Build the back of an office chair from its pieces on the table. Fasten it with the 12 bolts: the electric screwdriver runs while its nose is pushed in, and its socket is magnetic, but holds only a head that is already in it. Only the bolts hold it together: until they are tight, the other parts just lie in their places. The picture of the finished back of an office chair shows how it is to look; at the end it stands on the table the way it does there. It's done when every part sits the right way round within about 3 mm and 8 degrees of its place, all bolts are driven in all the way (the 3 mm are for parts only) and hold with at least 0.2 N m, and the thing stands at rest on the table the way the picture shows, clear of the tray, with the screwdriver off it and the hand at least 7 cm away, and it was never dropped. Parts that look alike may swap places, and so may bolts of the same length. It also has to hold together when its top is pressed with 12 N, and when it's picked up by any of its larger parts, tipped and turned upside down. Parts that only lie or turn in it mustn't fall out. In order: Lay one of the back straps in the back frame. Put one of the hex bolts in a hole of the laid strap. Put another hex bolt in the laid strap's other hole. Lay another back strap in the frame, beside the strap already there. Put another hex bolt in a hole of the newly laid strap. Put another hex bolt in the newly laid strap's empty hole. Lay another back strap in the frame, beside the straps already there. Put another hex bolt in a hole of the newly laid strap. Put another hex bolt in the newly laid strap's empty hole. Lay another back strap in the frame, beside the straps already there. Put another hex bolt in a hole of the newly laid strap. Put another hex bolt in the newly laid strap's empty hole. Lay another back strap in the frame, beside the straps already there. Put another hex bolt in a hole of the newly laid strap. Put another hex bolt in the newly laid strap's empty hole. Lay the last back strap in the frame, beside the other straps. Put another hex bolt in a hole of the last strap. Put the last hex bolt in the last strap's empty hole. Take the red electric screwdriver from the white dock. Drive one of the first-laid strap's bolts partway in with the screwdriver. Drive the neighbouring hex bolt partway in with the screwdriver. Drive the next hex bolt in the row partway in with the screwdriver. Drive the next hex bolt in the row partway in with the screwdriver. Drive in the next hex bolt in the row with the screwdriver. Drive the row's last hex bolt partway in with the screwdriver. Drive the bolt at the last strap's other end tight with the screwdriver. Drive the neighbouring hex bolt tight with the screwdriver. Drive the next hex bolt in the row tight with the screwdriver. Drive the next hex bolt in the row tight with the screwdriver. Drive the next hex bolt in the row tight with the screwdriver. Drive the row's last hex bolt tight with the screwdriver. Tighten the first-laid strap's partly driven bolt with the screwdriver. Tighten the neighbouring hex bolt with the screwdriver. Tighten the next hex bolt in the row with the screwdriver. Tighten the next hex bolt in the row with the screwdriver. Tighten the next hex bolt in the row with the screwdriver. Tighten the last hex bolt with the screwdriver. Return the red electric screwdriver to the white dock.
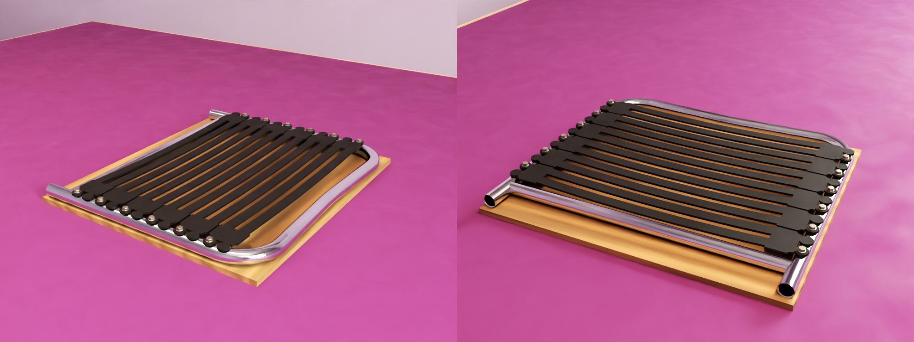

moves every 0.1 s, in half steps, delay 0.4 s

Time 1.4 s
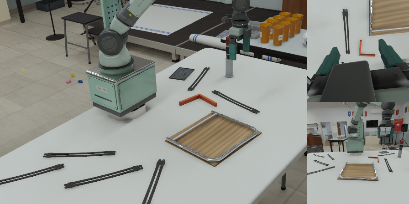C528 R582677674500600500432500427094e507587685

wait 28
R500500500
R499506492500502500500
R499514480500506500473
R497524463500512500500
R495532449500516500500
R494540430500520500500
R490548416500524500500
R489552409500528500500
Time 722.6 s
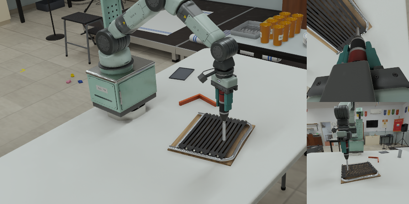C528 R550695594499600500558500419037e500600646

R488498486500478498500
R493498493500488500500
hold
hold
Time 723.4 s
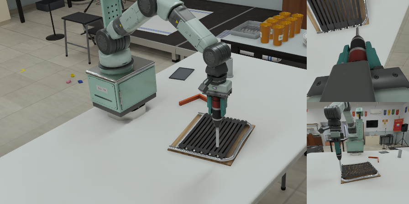C528 R544695585500600500586500450037e495601640

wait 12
R503504496502500500500
R504520488506500501500
R503538480512500502500
R501548480516500502500
R501542482514500502500
R501524490508500501500
R499506496
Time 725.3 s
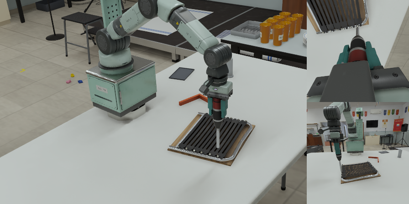C528 R544698584499600503586502450037e496607636

hold
R500498500
hold
hold
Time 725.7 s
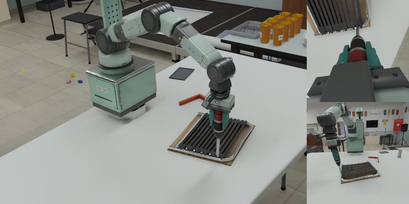C528 R545706581498599511586508450037e497615631

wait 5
R500498498
R502498498502500500500
hold
hold
hold
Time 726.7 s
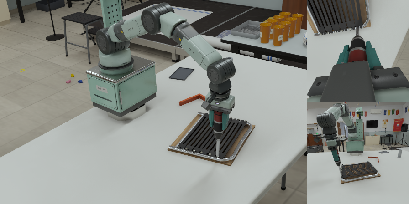C528 R544706581498599511586508450037e497615631

hold
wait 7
R500504500
R500510500
R500510500
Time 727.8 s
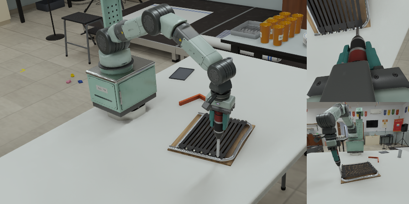C528 R545706581498599512586508450037e497616631

hold
hold
hold
hold
hold
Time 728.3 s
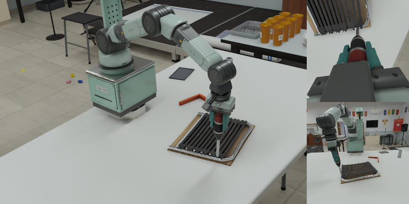C528 R545707581497599512586509450037e497617630

R500506500498500500500
R499504506494500499500
R498502512488500498500
R497500518484500498500
R495498520484500496500
R496496516488500496500
R497498508494500499500
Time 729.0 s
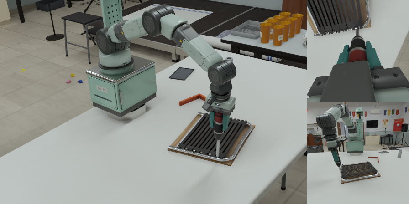C528 R545707581497599511586508450037e497616631

R500498502
hold
hold
hold
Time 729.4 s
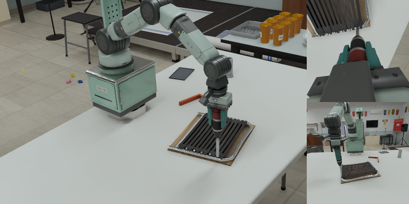C528 R544707585500600500586500450037e497607637

hold
hold
hold
hold
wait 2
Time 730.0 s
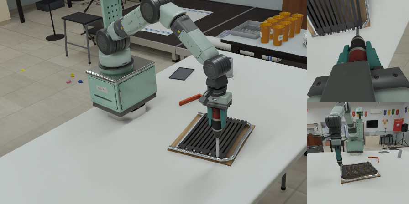C528 R544707585500600500586500450037e497607637

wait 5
R500500500
R500506500
R500514500
R498516500
hold
hold
hold
hold
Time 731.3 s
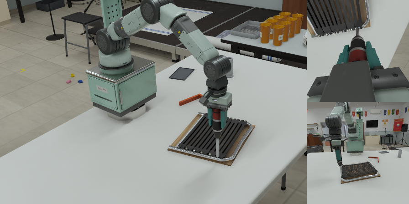C528 R544708585500600501586501450037e497607637

hold
hold
hold
hold
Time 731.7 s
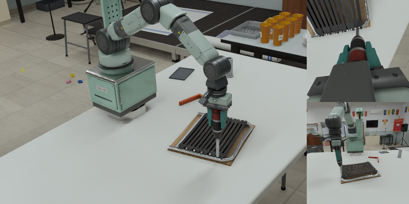C528 R544708585500600501586500450037e497607636

hold
hold
hold
hold
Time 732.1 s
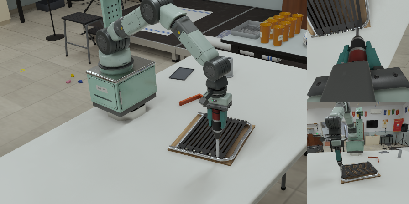C528 R544708585500600501586500450037e497607636

hold
hold
hold
hold
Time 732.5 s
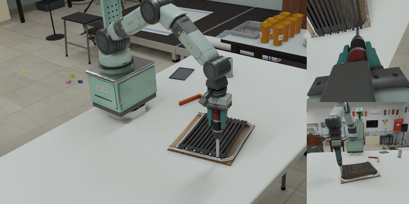C528 R544708585500600501586500450037e497607636

hold
hold
hold
hold
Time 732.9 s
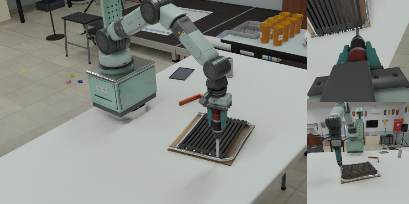C528 R544708585500600501586500450037e497607636

R500506500
hold
hold
hold
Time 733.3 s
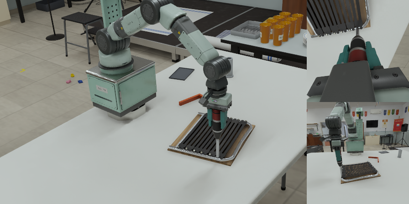C528 R544708585500600501586500450037e497607636

hold
hold
hold
hold
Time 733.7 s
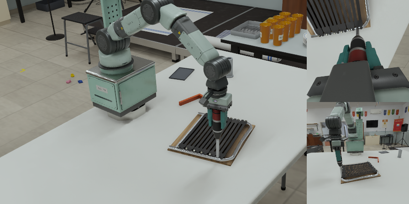C528 R544708585500600500587501451037e497608637

hold
hold
hold
hold
hold
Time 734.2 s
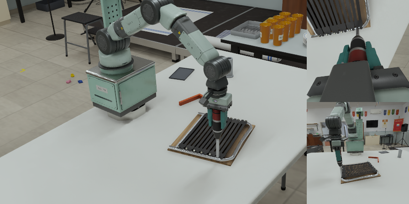C528 R544708585500600501586501450037e497608637

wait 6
R500504500
R500498500500494500500
R500490502498488500500
R500488502498488500500
hold
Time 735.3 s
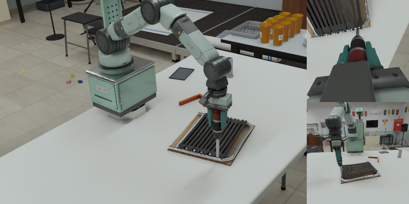C528 R544708585500600501586501450037e497608637

hold
hold
hold
hold
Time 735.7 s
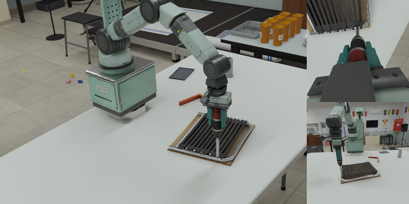C528 R544706585500600500590500456037e496606637

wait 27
R500494500
R500488500
R499478504501502504500
R501470506501504510500
R503464510500506516500
R504460513501508518500
R504466513502508516500
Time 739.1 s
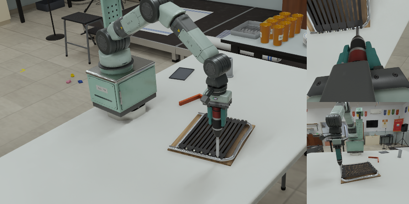C528 R544705585499600500590500456037e496606637

R503476508500504512500
R501486504501502508500
R502492502
hold
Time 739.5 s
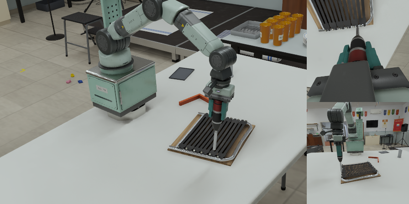C528 R545698588488599501587511451037e500606641

hold
hold
hold
hold
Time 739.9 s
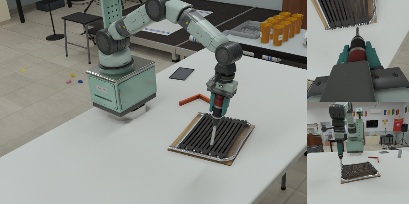C528 R545695588483599502585515450037e502607641

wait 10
R498508500
R494536501
R490562503
R490554503
R494524499
hold
hold
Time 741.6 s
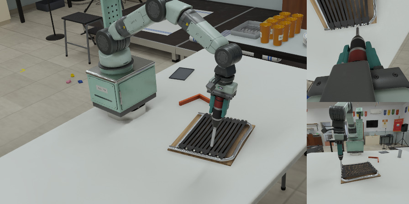C528 R544701589483599502585515450037e502609640

hold
hold
hold
hold
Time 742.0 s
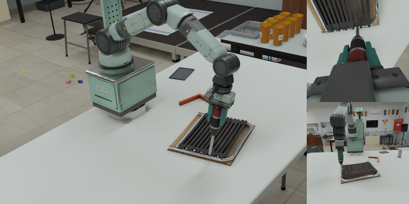C528 R543706589483599502585515450037e502610639

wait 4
R498498502
R498498502500500498500
hold
hold
R500498500
hold
hold
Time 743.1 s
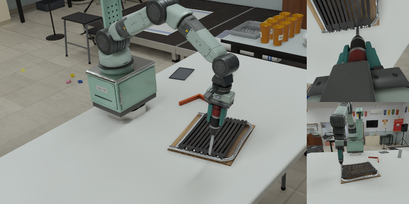C528 R543706589484599502585514450037e502609640

hold
hold
hold
hold
hold
hold
R498498500500500498500
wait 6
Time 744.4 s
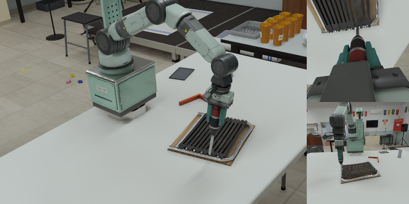C528 R542706589485599502586514450037e501609639

hold
hold
hold
hold
R500500500
R500506500
R500510500
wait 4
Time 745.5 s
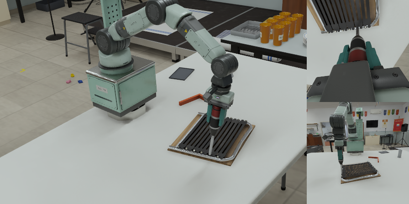C528 R542707589485599502585514450037e502610639

R500504500
hold
hold
R498504500
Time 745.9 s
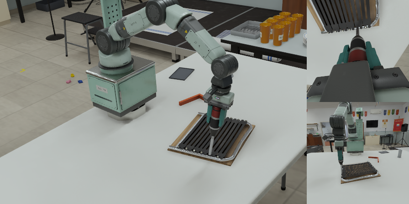C528 R542707589485599502585514450037e502610639

R494504499499500496500
R484502500500500488500
R475498503499500482500
R473496504497500479500
R479496505496500485500
R488498502
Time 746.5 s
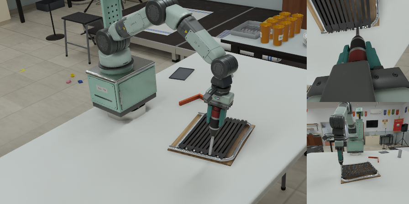C528 R542707589486599502586513450037e501609639

R496498501500500498500
hold
hold
R500498500
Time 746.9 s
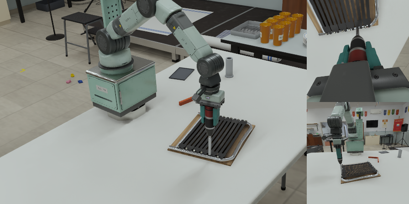C528 R537707589499600500587501450037e493601639

hold
hold
hold
hold
hold
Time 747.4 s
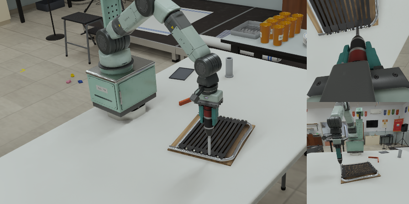C528 R537707589500600500587500450037e492600639

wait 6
R500500500
R500506500
R500514500
R500516500
hold
hold
hold
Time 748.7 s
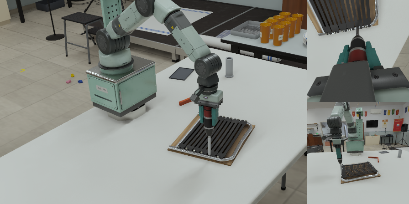C528 R537707589500600500587500450037e493601638

hold
hold
hold
hold
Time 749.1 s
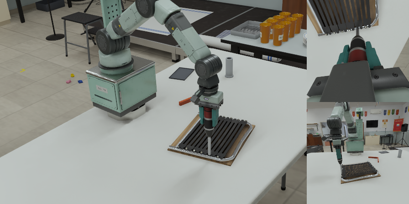C528 R537708589499600500587501450037e493601638

hold
hold
hold
hold
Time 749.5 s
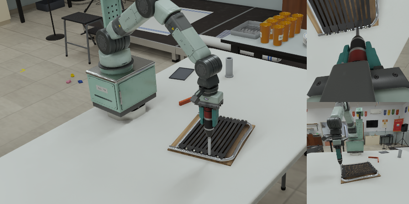C528 R537708589499600500587501450037e493601638

hold
hold
hold
hold
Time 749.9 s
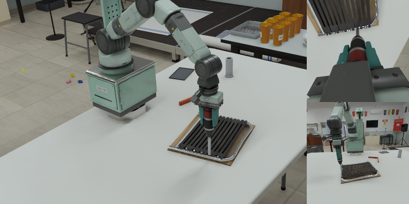C528 R537708589499600500587501450037e493601638

hold
hold
hold
hold
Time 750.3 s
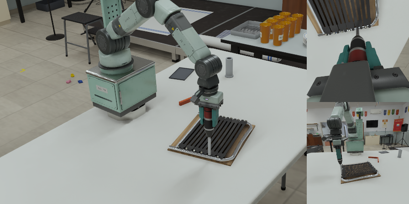C528 R537708589499600500587501450037e493601638

hold
hold
hold
hold
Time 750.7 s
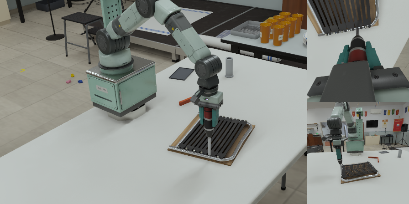C528 R537708589499600500587501450037e493601638

hold
hold
hold
hold
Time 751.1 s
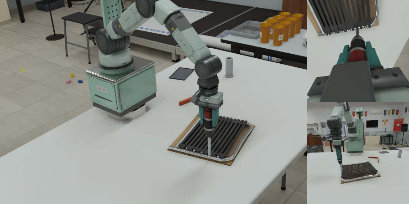C528 R537708589499600500587501450037e493601638

hold
hold
hold
hold
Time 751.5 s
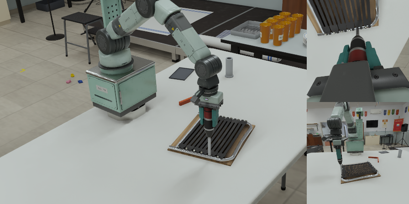C528 R537708589499600500587501450037e493601638

hold
hold
hold
hold
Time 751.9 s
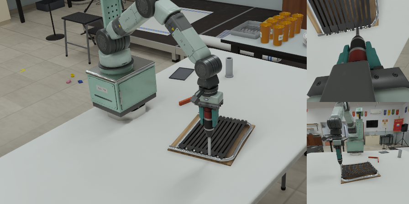C528 R537708589499600500587501450037e493601638

hold
hold
hold
hold
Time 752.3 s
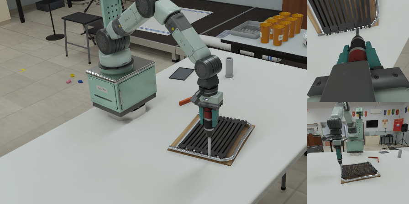C528 R537708589499600500587501450037e493601638

hold
R500500502500496500500
R500492502500490500500
R500488502500488500500
R500488500
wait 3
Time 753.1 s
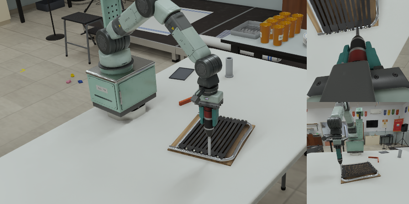C528 R537707590500600500589500454037e492601639

hold
hold
hold
hold
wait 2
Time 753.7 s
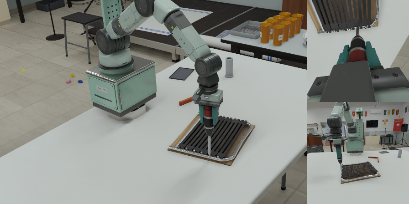C528 R537706589499600500590501455037e492600638

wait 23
R498494500
R496488499500500498500
R490480501501500496500
R484478502503502496500
R475474503505502495500
R469472502505504493500
R464472501506506489500
R462476501506506489500
